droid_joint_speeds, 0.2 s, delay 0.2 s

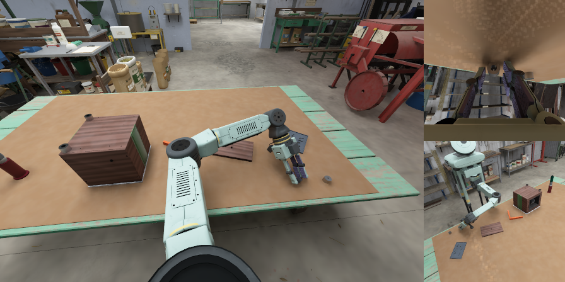R joints -13 80 84 87 57 84 -103, 563 -379 28, -61 -35 -71, 49 -87 1, 35. Torso joints 579. Base. Head -6 43. Camera 238 -9 554, 73 -8 -68, -11 -99 0

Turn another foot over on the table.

[0.00, 0.00, 0.00, 0.00, 0.00, 0.00, 0.00, 1.00, 0.000, 0.000, 0.000, 0.00, 0.00, 0.00]
